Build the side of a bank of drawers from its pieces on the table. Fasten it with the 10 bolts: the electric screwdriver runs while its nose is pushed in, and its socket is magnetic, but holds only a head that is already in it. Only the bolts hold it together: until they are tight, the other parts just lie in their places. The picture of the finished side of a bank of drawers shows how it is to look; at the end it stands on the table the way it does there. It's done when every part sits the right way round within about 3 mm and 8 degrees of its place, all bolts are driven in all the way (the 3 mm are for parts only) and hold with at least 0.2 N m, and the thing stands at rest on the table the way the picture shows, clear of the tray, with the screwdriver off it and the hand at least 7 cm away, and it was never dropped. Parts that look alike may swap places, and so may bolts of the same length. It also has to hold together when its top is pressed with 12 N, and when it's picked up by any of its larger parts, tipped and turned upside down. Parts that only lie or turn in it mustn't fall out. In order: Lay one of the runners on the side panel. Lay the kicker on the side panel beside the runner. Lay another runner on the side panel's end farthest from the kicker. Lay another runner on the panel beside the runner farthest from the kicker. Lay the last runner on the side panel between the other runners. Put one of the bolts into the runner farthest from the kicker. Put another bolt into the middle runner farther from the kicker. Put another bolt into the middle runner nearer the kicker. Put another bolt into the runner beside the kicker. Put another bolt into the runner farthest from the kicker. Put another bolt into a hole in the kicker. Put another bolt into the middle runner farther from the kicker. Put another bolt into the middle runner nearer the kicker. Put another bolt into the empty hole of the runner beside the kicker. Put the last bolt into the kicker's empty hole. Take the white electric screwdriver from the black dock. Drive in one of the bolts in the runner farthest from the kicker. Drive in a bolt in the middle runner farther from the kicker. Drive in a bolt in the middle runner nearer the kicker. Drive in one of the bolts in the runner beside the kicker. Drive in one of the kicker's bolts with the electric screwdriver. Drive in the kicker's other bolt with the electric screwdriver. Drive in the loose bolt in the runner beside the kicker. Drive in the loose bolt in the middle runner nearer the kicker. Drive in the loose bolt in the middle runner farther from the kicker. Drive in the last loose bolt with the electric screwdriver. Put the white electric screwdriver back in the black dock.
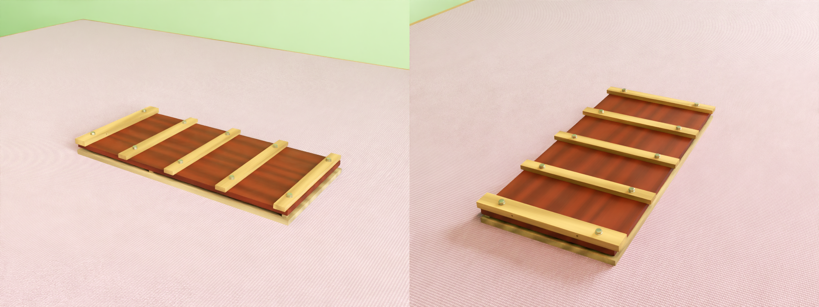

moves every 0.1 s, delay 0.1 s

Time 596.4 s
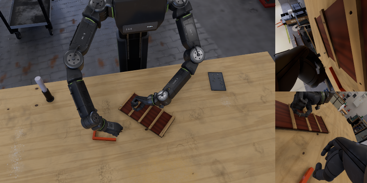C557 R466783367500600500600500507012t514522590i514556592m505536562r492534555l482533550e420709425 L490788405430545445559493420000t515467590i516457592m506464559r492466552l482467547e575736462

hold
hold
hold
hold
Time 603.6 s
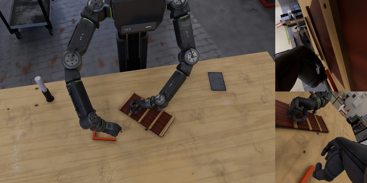C557 R465784367500600500600500507012t514522590i514556592m505536562r492534555l482533550e419709426 L488795404430546445558493419000t515467590i516457591m506464559r492466552l482467547e569739462

hold
hold
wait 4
B499501498
hold
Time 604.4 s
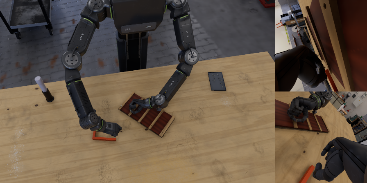C557 R465784367500600500600500507012t514522590i514556592m505536562r492534555l482533550e419709426 L488795404430546445558493419000t515467590i516456592m506464559r492466552l482467547e569739462

hold
hold
hold
hold
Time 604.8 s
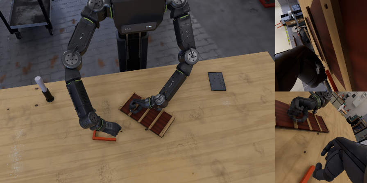C557 R465783367500600500600500507012t514522590i514556592m505536562r492534555l482533550e419709426 L488795405430546446558493419000t515467590i516456592m506464559r492466552l482467547e569739462

hold
hold
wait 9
R501501502 L501501501
R501503502 L501503501
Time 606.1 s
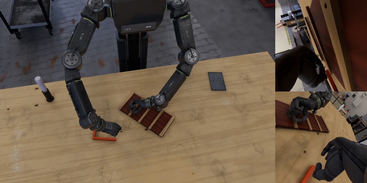C557 R465784367500600500600500507012t514522590i514556592m505536562r492534555l482533550e419709426 L488795405430546446558493419000t515467590i516456592m506464559r492466552l482467547e569739462

R501503501 L500504501e499505499
R500501501 L500502501
hold
hold
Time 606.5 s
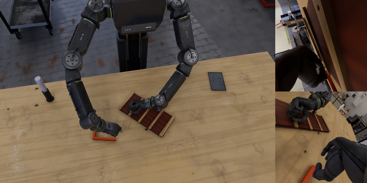C557 R465785367500600500600500507012t514522590i514556592m505536562r492534555l482533550e419710426 L488797405430546446558493419000t515467590i516456592m506464559r492466552l482467547e569740462

hold
hold
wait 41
Li500501500
hold
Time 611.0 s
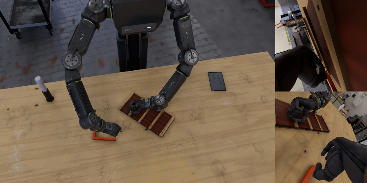C557 R465785367500600500600500507012t514522590i514556592m505536562r492534555l482533550e419710426 L488797405430546446558493419000t515467590i516456592m506464559r492466552l482467547e569740462

hold
hold
hold
hold
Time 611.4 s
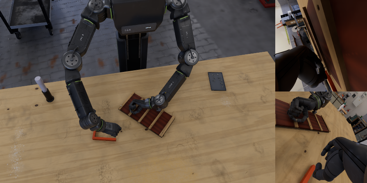C557 R465785367500600500600500507012t514522590i514556592m505536562r492534555l482533550e419710426 L488797405430546446558493419000t515467590i516456592m506464559r492466552l482467547e569740462

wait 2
Li500502499 B500501499
hold
R501499502
hold
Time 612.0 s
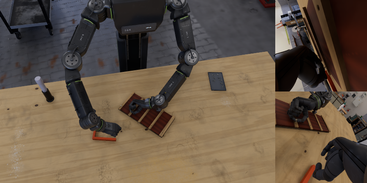C557 R465785367500600500600500507012t514522590i514556592m505536562r492534555l482533550e419710426 L488797405429546446558493419000t515467590i516456592m506464559r492466552l482467547e570740462

hold
hold
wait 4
Lt500499500
hold
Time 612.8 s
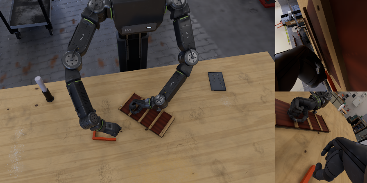C557 R465785367500600500600500507012t514522590i514556592m505536562r492534555l482533550e419710426 L488797405429546446558493419000t515467590i516456592m506464559r492466552l482467547e570740462

hold
hold
hold
hold
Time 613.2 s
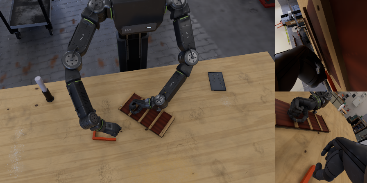C557 R465785367500600500600500507012t514522590i514556592m505536562r492534555l482533550e419710426 L488797405429546446558493419000t515467590i516457592m506464559r492466552l482467547e570740462

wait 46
B500501499
B500502498
Li500501499
hold
hold
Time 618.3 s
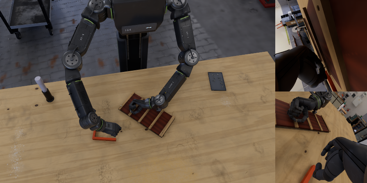C557 R465785368500600500600500506012t514522590i514556592m505536562r492534555l482533550e419710427 L488797405429546446557493418000t515467590i516457592m506464559r492466552l482467547e570740462

hold
hold
hold
hold
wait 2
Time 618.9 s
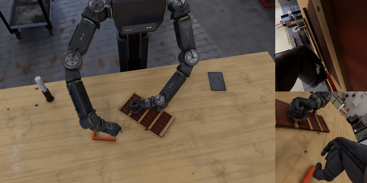C557 R465785368500600500600500506012t514522590i514556592m505536562r492534555l482533550e419710427 L488797405429546446557493418000t515467590i516456592m506464559r492466552l482467547e570740462

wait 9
Lt500498499
hold
hold
hold
hold
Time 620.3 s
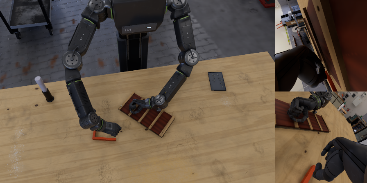C557 R465785368500600500600500506012t514522590i514556592m505536562r492534555l482533550e419710427 L488797405429546446557493418000t515467590i516456592m506464559r492466552l482467547e570740462

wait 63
Lt500499499
Lt500499500i500501500
Lt500501500i500499500
Lt500502500i500498500
Lt500503500i500497500
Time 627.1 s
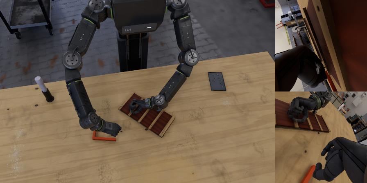C557 R465785368500600500600500506012t514522590i514556592m505536562r492534555l482533550e419710427 L488797405429546446557493418000t515467590i516456592m506464559r492466552l482467547e570740462

Lt500506500i499493500m500500501r500500501l500500501
Lt500504500m500500502r500500502l500500502
Lm500500502r500500502
Lm500500502r500500502
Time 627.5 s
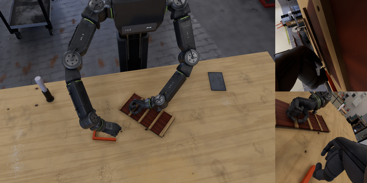C557 R465785368500600500600500506012t514522590i514556592m505536562r492534555l482533550e419710427 L488797405429546446557493418003t515472590i515450592m506464560r492466553l482467548e570740462

hold
hold
hold
hold
Ll500501501
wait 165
L501498501
L501494501
L503490502501499500500
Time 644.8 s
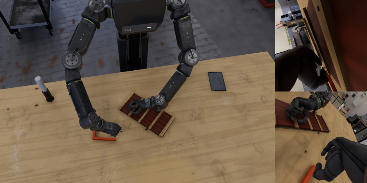C557 R465785368500600500600500506012t514522590i514556592m505536562r492534555l482533550e419710427 L488796405429546446557493418004t515473590i515449592m506464562r492466555l482468550e570740462

L508488505503497500500
L516487509505495500500
L528489515508492499500
L539492520511490499500
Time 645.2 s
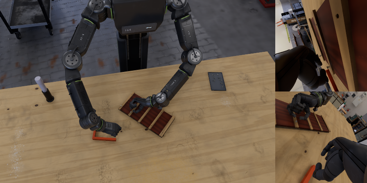C557 R465785368500600500600500506012t514522590i514556592m505536562r492534555l482533550e419710427 L490793406431548445560495420004t515473590i515449592m506464562r492466555l482468550e575739463

L547496523515487499500
L551498525516486499500
L553499526517485499500
L553499528517485499500
